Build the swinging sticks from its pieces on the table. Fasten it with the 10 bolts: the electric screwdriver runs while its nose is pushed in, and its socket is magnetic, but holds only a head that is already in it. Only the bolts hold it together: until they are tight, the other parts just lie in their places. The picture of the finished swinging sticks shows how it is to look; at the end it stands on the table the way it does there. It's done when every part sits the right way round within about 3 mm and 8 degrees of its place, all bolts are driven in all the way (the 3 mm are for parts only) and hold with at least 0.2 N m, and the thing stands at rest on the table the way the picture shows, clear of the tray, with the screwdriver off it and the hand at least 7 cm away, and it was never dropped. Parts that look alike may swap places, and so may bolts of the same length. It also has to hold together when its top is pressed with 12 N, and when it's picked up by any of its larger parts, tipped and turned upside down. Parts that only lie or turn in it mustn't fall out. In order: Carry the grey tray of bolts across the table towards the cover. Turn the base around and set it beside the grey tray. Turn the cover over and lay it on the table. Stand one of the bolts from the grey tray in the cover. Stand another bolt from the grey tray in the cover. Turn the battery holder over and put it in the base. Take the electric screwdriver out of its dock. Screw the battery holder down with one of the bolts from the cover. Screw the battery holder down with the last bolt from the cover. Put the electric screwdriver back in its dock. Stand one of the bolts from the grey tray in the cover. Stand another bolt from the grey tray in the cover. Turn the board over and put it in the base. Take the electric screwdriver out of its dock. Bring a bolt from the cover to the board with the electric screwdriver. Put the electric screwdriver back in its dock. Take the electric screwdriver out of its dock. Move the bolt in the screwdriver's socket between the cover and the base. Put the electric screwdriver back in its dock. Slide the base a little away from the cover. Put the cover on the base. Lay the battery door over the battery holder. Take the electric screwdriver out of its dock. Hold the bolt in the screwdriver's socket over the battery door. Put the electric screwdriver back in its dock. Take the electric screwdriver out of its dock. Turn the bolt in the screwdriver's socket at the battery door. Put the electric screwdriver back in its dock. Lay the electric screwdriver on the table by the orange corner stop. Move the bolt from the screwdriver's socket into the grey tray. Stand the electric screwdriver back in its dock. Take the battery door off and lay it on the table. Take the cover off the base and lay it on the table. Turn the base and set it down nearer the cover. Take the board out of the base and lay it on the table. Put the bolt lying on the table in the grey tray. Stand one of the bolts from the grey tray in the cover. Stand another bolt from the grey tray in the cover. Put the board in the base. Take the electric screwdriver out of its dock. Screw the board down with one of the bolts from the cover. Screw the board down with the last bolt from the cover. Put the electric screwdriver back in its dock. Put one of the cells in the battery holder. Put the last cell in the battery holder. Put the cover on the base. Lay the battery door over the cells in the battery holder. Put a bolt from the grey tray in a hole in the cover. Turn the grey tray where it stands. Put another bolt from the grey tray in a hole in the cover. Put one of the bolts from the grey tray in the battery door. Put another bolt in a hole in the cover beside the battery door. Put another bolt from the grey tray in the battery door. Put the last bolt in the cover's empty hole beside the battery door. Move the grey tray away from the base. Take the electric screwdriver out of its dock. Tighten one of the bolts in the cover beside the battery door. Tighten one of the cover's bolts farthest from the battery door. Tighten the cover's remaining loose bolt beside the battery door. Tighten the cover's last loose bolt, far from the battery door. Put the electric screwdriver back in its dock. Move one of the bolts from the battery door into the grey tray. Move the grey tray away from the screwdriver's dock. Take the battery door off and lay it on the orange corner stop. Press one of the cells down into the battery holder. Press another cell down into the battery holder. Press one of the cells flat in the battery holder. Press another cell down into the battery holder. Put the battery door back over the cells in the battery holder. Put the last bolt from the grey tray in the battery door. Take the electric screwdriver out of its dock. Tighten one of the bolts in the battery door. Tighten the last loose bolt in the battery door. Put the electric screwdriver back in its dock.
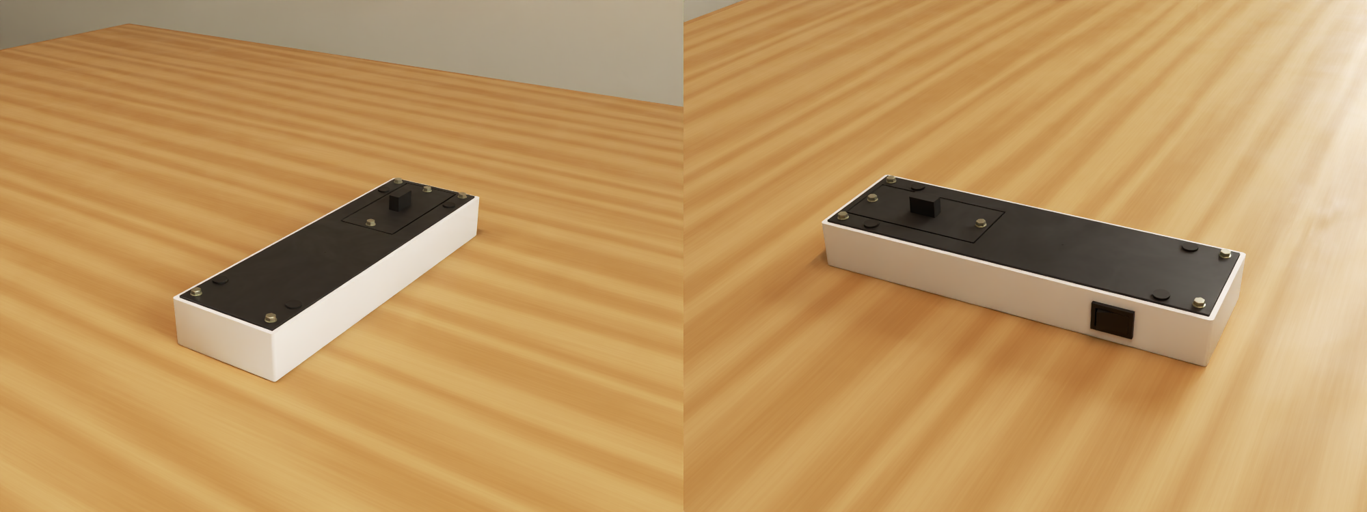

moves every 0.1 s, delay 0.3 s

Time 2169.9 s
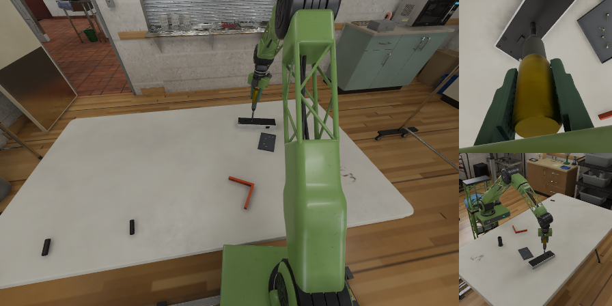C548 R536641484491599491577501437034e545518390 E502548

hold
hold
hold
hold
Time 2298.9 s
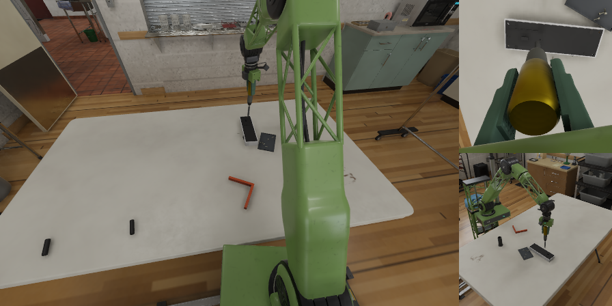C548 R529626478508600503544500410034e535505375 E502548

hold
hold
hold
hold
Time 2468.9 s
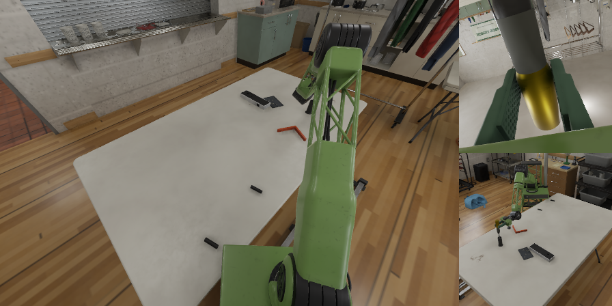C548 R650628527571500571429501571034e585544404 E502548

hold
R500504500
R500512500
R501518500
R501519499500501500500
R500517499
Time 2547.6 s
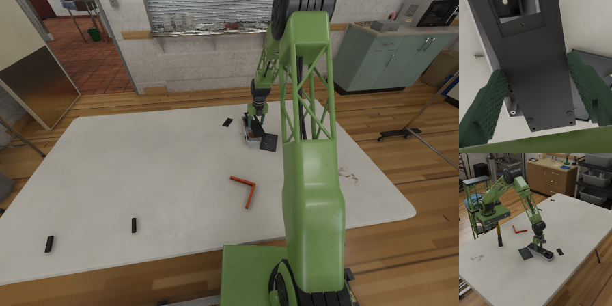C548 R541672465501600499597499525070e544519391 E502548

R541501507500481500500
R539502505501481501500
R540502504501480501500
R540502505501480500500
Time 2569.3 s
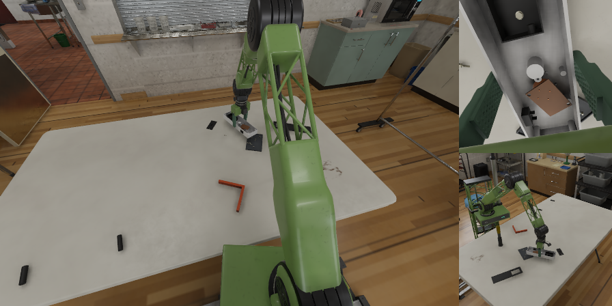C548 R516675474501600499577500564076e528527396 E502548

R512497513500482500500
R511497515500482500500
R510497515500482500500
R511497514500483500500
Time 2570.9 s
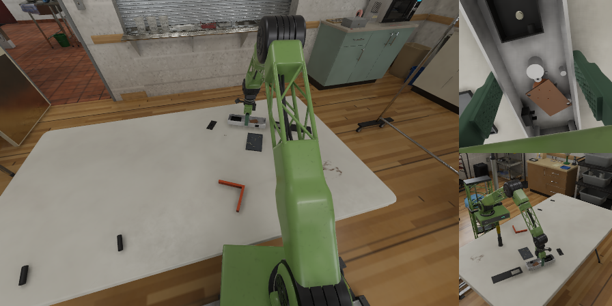C548 R529683489500600501517499598076e537539406 E502548

R500500500
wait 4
R500500500500499500514
R500500500500499500513
hold
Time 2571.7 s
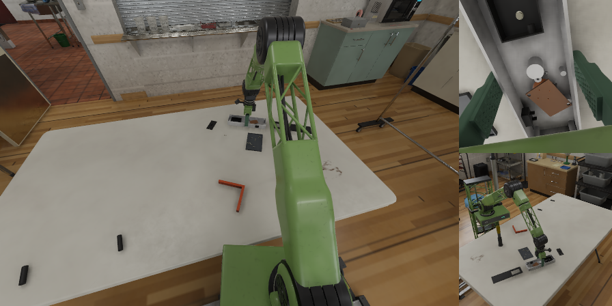C548 R529684489501600501517499598076e536540406 E502548

R500500500
R500498500
R500488500
R500477499500501500500
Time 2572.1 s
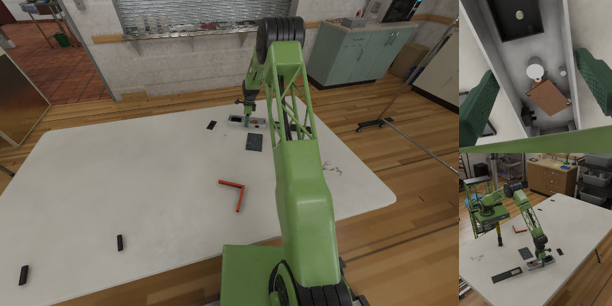C548 R529684489501600501516499599089e536540406 E502548

R500472498501505500500
R500475499501510500500
R503484499502517500500
R506494499503523500494
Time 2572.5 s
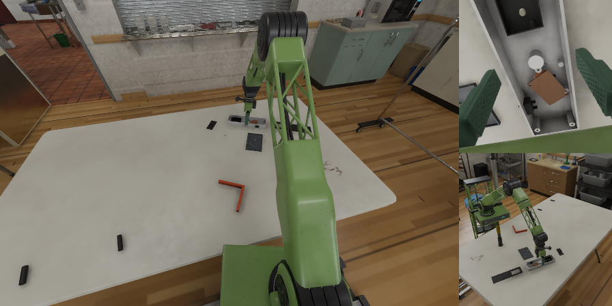C548 R529677489501600501518499598089e536537404 E502548

R507497499503526500500
R507498500503526501500
R507499500503526501500
R507499498503527501495
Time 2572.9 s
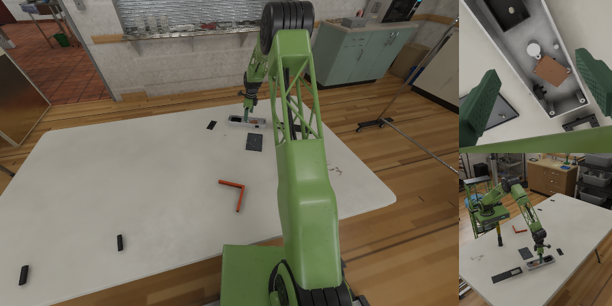C548 R530671488501600504546496589083e537531400 E502548

R506499499503527501500
R506498499503526502500
R505498499503526502500
R505497499503526502492
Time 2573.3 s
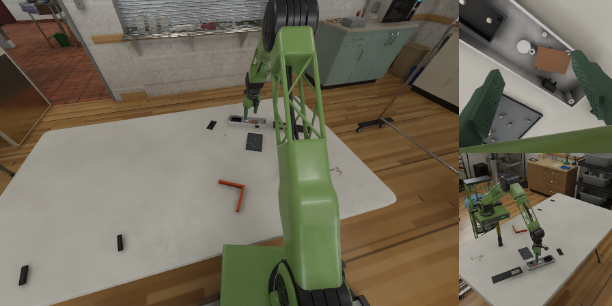C548 R533671488502600508578494562078e539529398 E502548

R506498500504526503500
R507498499504526503500
R506498498503525503500
R505499499503522503500
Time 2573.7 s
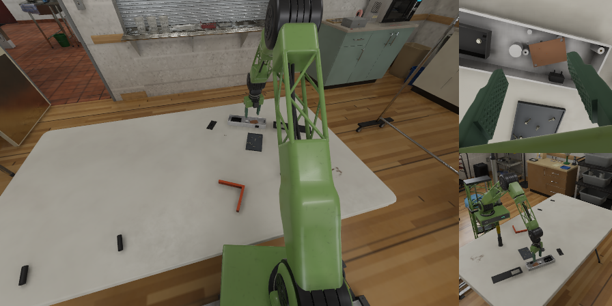C548 R536670488502599512596495526071e540526396 E502548

R504500500502516502500
R502500500501510501500
R501500500501505501500
R501499500501502500500
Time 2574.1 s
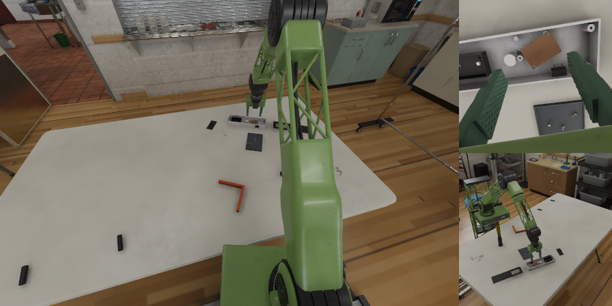C548 R538669487502599515600499490070e541524395 E502548

hold
R499500500
hold
hold
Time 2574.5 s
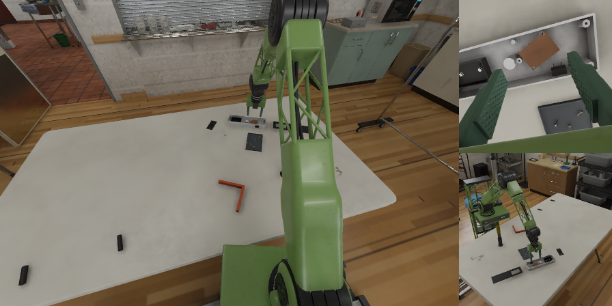C548 R539669488503599517599500483070e542524395 E502548

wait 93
R500501500499504501500
R500502500498510502492
R499503500498516503500
R498504500498521503486
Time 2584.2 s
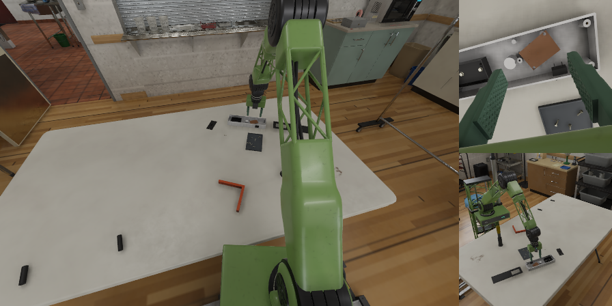C548 R539669487503599516598500482070e541524395 E502548

R498506501497524503500
R497506501496525504495
R497506500496526503500
R498505500497526503494
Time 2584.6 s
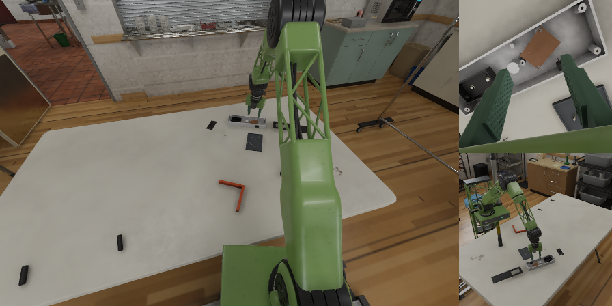C548 R538670488502599512590503456056e541526396 E502548

R498505501497525502500
R499505501496525502494
R498506500496524501500
R499504499497522501500
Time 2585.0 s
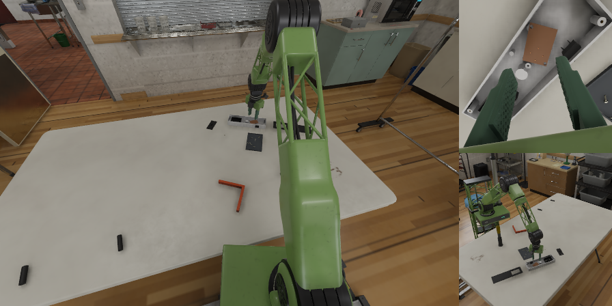C548 R537673488500600506565504424045e541529399 E502548

R498502499498517501500
R499502500499511500500
R499501500499506500500
R500500500499503500500
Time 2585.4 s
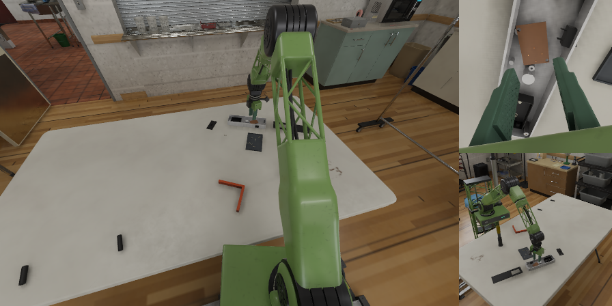C548 R537675488499600500535501406040e541533401 E502548

hold
hold
hold
hold
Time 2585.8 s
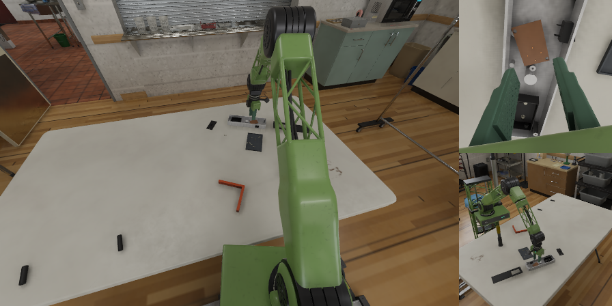C548 R536675488499600499526499404040e541534402 E502548

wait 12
R501503500
R503508501
R504511501
R503511501
R502508501
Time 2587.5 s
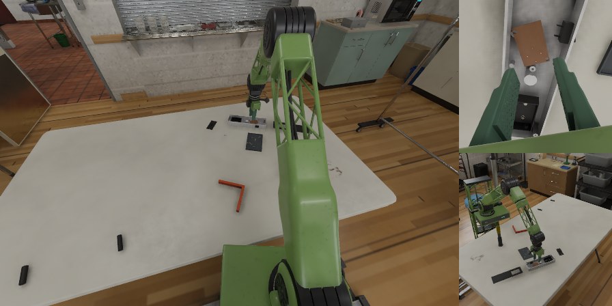C548 R537676488499600499527499404040e541534402 E502548

R501504501
hold
R500500500
hold
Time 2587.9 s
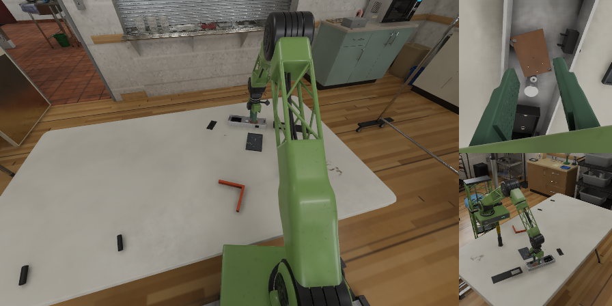C548 R538680488499600499527499404040e541537404 E502548

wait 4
R500499500
R500499499
R500499499
hold
hold
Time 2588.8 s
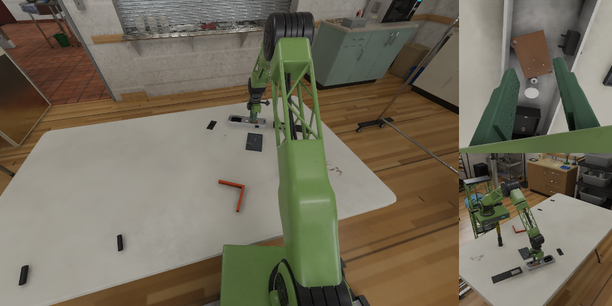C548 R538680488499600499527499404040e541537404 E502548

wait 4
R500502500
R500504500
R500505499
R500504499
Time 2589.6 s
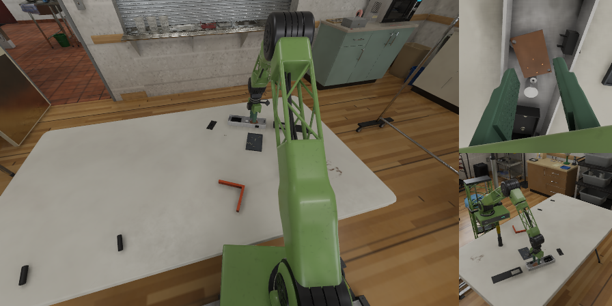C548 R538680488499600499527499404040e541537404 E502548

R500505500
R499506501
R499505501
R500505500
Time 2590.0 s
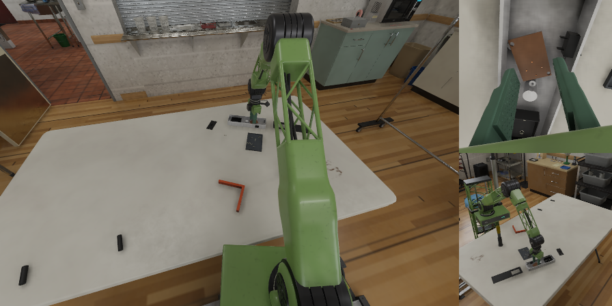C548 R538682488499600499527499404040e541538405 E502548

R501505500
R500504500
R500502500
hold
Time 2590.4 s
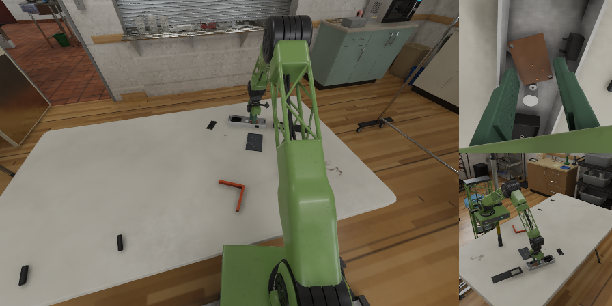C548 R538685488499600499527499404040e541539406 E502548

R500500500501500500489
R500500500
hold
hold
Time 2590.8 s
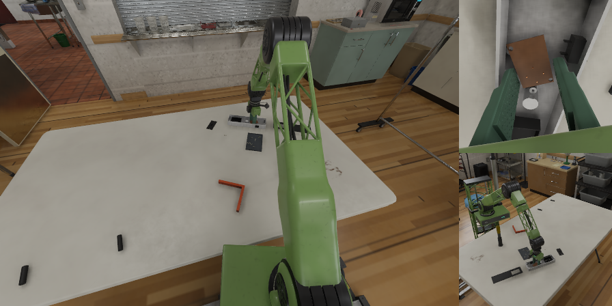C548 R538686488499600499527499404040e541540406 E502548

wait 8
R500498500
R501496500
R502495500
R502493500
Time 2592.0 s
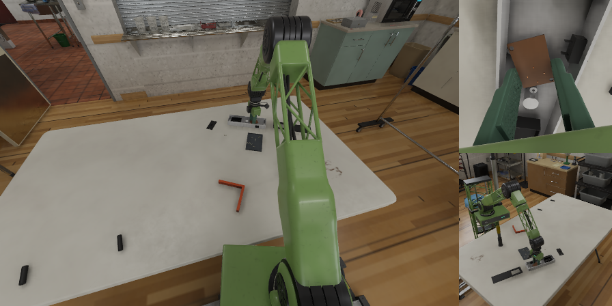C548 R538685488499600500527500404035e541540406 E502548

R501487500
R498481498
R493479491500501500500
R487482481500503500500
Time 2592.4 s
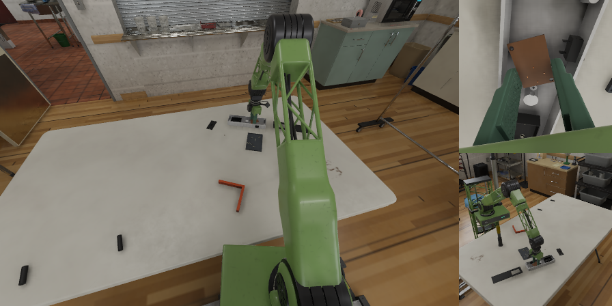C548 R539683488499600500527500404035e542538405 E502548

R481490470500505500500
R476497463500506500500
R475500458499506501500
R475501457499505501500
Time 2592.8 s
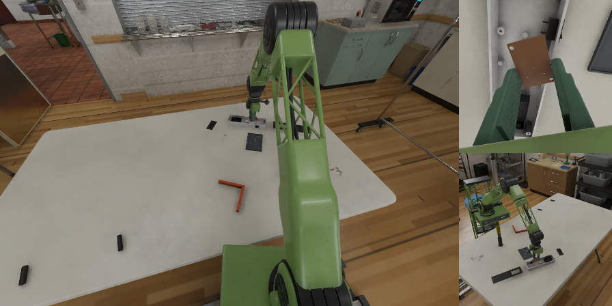C548 R534675482499600500523500403035e540531400 E502548

R475501457500505500500
R474500458500506500500
R474498458500506501500
R475498458499506501500
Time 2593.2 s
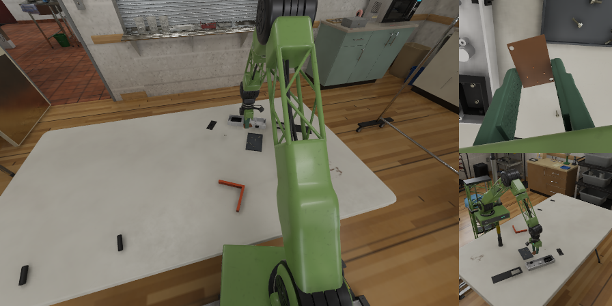C548 R523675464499600500515500401035e533522392 E502548

R479498462499505500500
R483500468500504500500
R488501476500503500500
R492499485499502500500
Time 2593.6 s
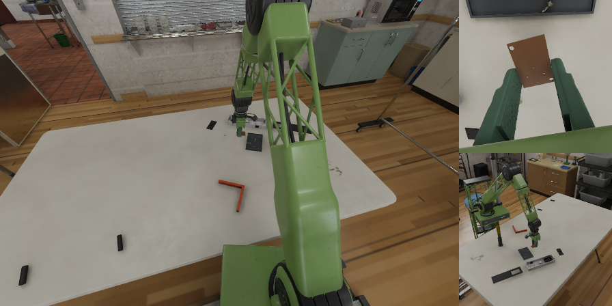C548 R512675445498600501505501400035e525514384 E502548

R496499493
R499500497500501501500
hold
R500500500500500500500
